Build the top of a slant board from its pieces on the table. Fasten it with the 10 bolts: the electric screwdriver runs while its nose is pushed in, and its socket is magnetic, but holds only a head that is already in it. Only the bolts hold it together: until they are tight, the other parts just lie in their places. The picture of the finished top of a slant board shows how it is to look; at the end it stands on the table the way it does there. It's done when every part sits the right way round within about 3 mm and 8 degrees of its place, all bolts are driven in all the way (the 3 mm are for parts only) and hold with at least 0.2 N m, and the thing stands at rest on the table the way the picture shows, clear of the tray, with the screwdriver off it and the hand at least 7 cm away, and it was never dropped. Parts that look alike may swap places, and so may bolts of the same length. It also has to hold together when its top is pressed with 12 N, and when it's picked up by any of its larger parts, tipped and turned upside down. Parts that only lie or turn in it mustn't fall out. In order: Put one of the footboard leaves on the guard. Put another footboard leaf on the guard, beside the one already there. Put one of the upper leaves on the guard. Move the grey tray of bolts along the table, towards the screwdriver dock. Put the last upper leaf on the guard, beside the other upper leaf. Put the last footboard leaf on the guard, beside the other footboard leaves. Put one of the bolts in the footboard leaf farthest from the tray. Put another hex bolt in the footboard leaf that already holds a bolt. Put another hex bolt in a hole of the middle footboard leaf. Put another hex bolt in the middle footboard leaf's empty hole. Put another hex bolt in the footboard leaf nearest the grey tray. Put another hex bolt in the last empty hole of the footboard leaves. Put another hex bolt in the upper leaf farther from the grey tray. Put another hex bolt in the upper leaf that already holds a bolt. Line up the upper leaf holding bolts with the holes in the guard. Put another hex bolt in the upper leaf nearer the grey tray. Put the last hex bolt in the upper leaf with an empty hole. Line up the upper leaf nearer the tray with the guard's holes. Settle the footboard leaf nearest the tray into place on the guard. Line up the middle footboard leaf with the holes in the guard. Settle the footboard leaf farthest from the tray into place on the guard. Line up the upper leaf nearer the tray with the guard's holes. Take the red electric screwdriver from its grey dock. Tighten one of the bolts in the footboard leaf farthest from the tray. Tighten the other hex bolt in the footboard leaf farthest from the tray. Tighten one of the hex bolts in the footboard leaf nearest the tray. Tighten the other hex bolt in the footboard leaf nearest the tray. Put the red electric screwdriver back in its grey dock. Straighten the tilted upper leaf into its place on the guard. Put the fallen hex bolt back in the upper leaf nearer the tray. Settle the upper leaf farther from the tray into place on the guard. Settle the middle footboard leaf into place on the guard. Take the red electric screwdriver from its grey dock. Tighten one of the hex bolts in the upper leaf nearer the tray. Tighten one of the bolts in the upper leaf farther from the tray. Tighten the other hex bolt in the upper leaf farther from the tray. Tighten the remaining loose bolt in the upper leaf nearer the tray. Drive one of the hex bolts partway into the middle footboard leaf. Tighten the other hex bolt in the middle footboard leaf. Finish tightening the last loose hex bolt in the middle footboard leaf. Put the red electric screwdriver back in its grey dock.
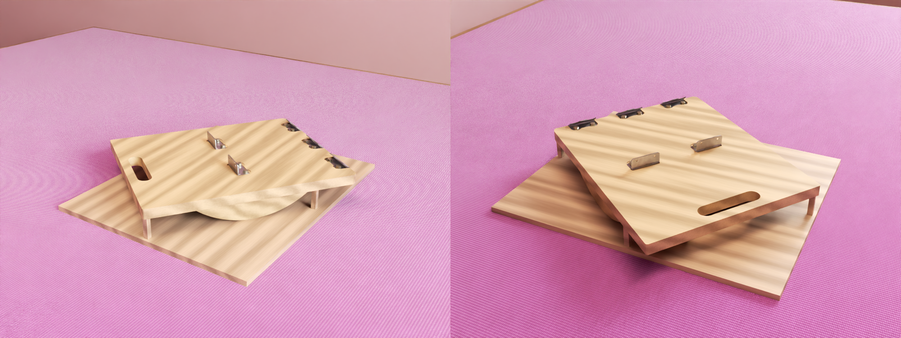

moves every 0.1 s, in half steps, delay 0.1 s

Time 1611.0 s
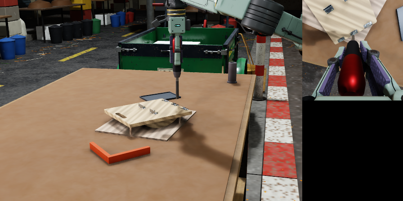C516 R519568613501600498496502600029e574526546

hold
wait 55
R497498497
R487498484
R475500466
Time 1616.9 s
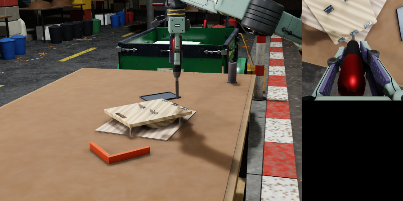C516 R518568613501600498497502600029e574526546

R458500446
R447500434500500503500
R443500427
R449498430500500503500
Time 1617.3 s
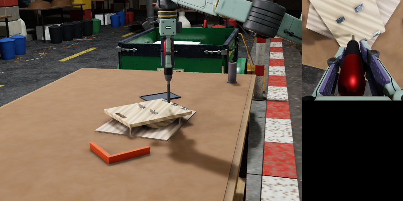C516 R509568601501600499496501600029e575527545

R461498443
R474500464
R486500483
hold
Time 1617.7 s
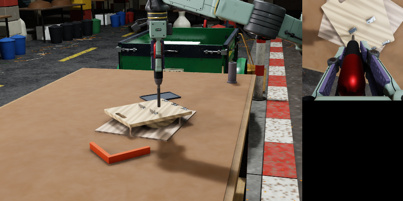C516 R501568591500600499496501600029e575528544

hold
hold
hold
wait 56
R499504496
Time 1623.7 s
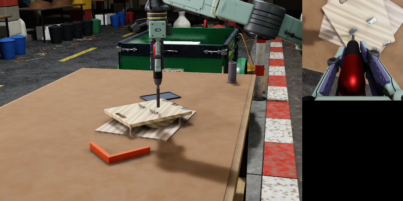C516 R501568591500600499496501600029e575528544

R494516489
R492520486
R493512490
hold
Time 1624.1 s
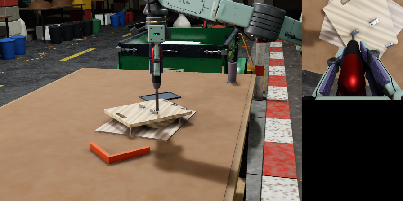C516 R500572589500600499497501600029e575530543

hold
hold
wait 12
R500500500
hold
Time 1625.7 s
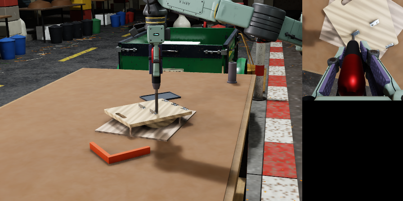C516 R500572589500600499496501600029e575530543

R501502501
R501502501
hold
R499502501
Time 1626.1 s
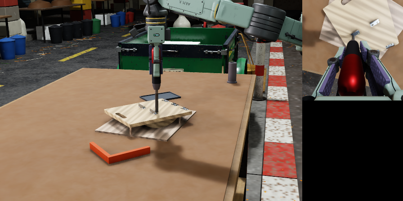C516 R500572589500600498496502600029e575530543

hold
hold
hold
hold
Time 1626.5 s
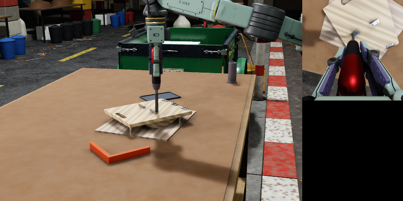C516 R500572589500600498496502600029e575530543

hold
hold
hold
hold
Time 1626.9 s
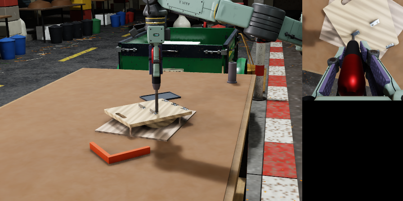C516 R500572589500600498496502600029e575530543

hold
hold
hold
hold
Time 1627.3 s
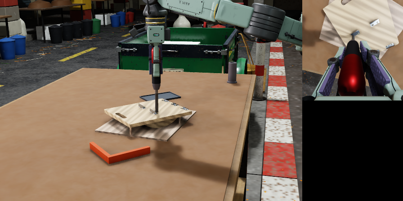C516 R500572589500600498496502600029e575530543

hold
R499502501
R497502503
hold
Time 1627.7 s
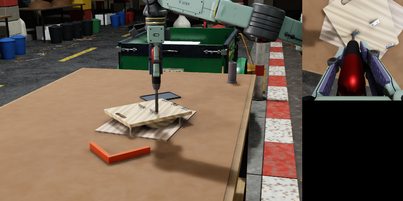C516 R500572589500600498496502600029e575530543

R497500503
R497500503
R496502504
hold
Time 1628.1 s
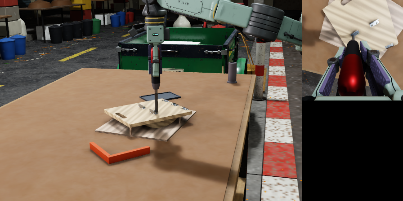C516 R500572589500600498496502600029e575530544

R499504504
R499504504
hold
hold
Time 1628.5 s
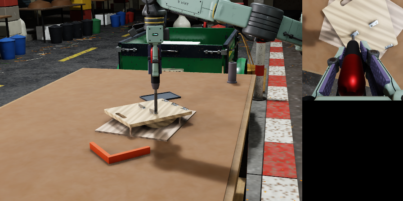C516 R499572590500600498496502600029e574530544

R499502501
hold
hold
hold
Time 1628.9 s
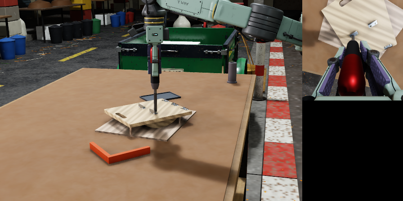C516 R499572590500600499496501600029e574530544

hold
hold
hold
hold
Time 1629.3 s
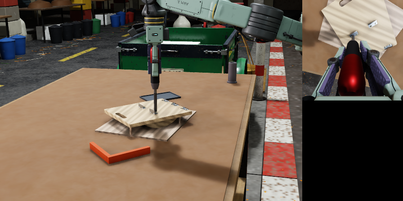C516 R499572590500600499496501600029e574530544

hold
hold
hold
R500500500
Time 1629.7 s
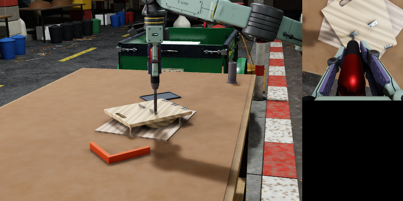C516 R499572590500600499496501600029e574530544

R500498500
R500496500
R500492500
hold
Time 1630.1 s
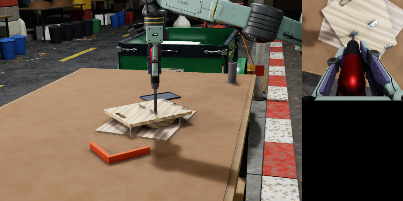C516 R499572590500600499496501600029e574530544

R500494500
hold
hold
hold
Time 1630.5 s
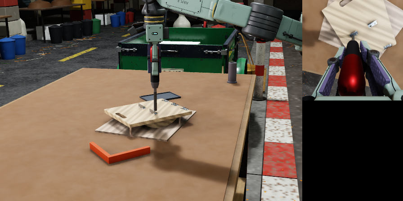C516 R499571590500600499496501600029e574530545

hold
hold
hold
R503498500
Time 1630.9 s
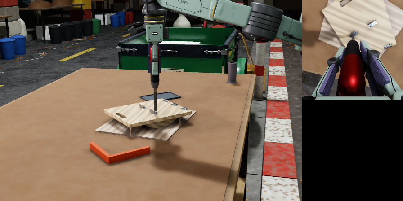C516 R499571590500600499496501600029e574530545

R511492500
R523486497
R527482496
R526484495
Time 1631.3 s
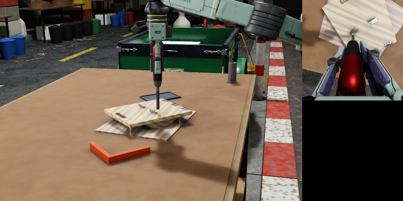C516 R502570590499600498496501600029e576529543

R514488497
R506494497
hold
hold
